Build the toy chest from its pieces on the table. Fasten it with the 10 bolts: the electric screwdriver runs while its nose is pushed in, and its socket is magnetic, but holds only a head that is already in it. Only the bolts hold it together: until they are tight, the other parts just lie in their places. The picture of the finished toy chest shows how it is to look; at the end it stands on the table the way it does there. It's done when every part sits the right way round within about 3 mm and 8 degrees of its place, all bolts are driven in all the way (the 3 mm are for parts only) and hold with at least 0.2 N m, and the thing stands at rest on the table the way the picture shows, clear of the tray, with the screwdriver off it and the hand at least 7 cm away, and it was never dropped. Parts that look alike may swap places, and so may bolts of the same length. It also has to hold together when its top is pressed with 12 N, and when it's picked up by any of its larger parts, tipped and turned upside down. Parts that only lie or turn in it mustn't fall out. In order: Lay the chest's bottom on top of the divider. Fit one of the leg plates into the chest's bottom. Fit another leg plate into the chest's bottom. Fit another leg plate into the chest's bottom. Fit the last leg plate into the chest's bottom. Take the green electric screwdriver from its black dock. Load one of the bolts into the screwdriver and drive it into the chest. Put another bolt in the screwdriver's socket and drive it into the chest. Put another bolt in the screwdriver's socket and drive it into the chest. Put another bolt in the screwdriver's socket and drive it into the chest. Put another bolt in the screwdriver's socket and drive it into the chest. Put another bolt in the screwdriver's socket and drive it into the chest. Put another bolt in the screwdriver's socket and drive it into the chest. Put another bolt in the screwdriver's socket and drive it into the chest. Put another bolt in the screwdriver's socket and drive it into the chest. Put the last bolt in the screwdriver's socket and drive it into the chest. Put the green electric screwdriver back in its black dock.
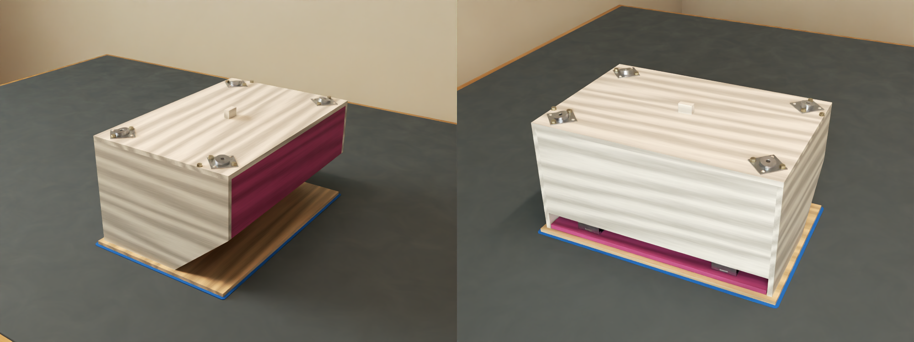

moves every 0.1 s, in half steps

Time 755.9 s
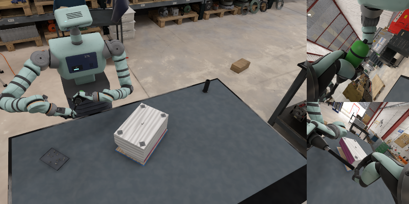C543 R403711438512597521599486507000t515534590i516545591m505538552e314700455 L393719477423557471559581502000t513465602i518460603m504462602e465748547

R502496504498500504500
R502496504498500508500
R502498504500500510500 Lt505483493
R500498504500502512500
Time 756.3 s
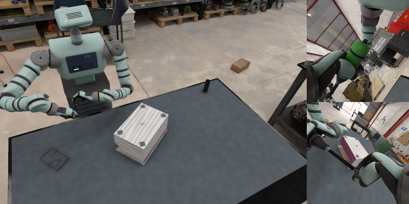C543 R403711439506598521599493507000t515534590i516545591m505538552e315698454 L393719477423557471559581502000t513466603i518461603m504462602e465748547

R500496502500502512500
R500496502500500512500
R502496504498500512500
R502496504498502508500
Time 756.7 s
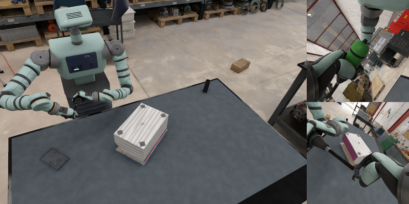C543 R403711439498598520600501506000t515534590i516545591m505538552e317694452 L393719477423557471559581502000t513466603i518461603m504462602e465748547

R502494504500500500500
R502496504500500492500
R500496502500500488500
R498496502500498490500
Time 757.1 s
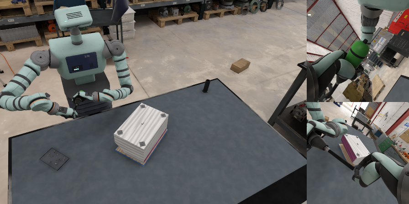C543 R403711438503598520600496506000t515534590i516545591m505538552e316696453 L393719477423557471559581502000t513466603i518461603m504462602e465748547

R498498504500498494500
R500498504500500498500
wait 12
Li498519488
R500496502
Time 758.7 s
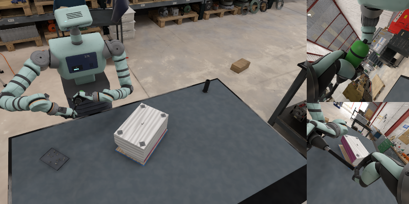C543 R403711439504598520600494507000t515534590i516545591m505538552e316697453 L393719477423557471559581502000t513466603i518461603m504462602e465748547

R500496500
R502496498 Lt506483493
R502496498
hold
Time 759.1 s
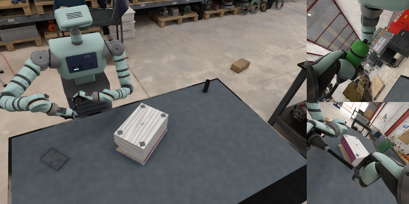C543 R403711438504598521600494507000t515534590i516545591m505538552e316696453 L393719477423557471559581502000t513466603i517461603m504462602e465748547

R500496502
hold
hold
hold
hold
hold
Rt501505497
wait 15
Li498519489
hold
hold
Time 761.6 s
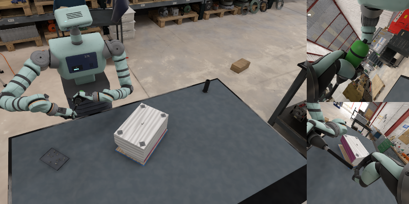C543 R403711437504598520600494507000t515534590i516545591m505538552e316696453 L393719477423557471559581502000t513465603i518460604m504462602e465748547

Lt505483493
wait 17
R502498504
R502500506502502500500
R502500508
Lt504483493
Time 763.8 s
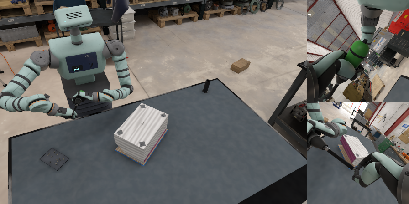C543 R403711438505598521600494506000t515534590i516545591m505538552e316697453 L393719477423557471559581502000t513465603i518460604m504462602e465748547

R500496506
R498496504
hold
hold
R502498504
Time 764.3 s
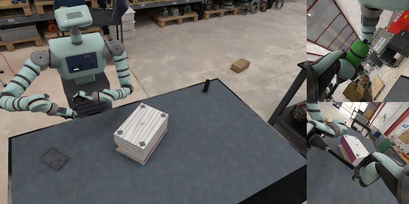C543 R403711438505598521600494506000t515534590i516545591m505538552e316697453 L393719477423557471559581502000t513465603i518460604m504462602e465748547

R504496504
hold
R500496504500500496500
R498498504500500492500
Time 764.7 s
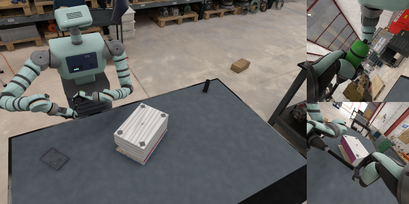C543 R403711438506597521600493506000t515534590i516545591m505538552e316697454 L393719477423557471559581502000t513465603i518460604m504462602e465748547

R498498504500500492500
R498496504500500492500
R500498504500500494500
hold
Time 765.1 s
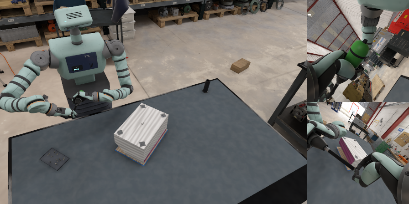C543 R403711439511597521599487506000t515534590i516545591m505538552e314700455 L393719477423557471559581502000t513465603i518460604m504462602e465748547

R502496502500500504500
R502496504500500510500
R502496504500500512500
R500496504500500512500
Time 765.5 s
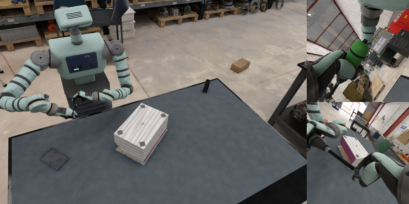C543 R403711439506597522600493505000t515534590i516545591m505538552e315697454 L393719477423557471559581502000t513465603i518460604m504462602e465748547

R500496504498502512500
R500496504498502512500
R502498504500500512500 Lt505483493
R504496502500500504500
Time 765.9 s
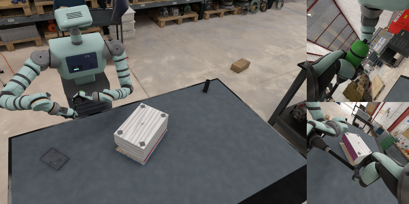C543 R403711439498598522600501505000t515534590i516545591m505538552e317694452 L393719477423557471559581502000t513465603i518460604m504462602e465748547

R504496502500500496500
R500496504500500490500
R498498504500500488500
R496496502498500492500
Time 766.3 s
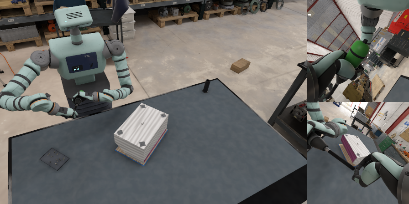C543 R403711439503598522600496505000t515534590i516545591m505538552e316696453 L393719477423557471559581502000t513465603i518460604m504462602e465748547

hold
hold
hold
hold
Li498520488
hold
hold
hold
hold
hold
hold
hold
hold
Rt500505497
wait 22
Rt500503499i501498499
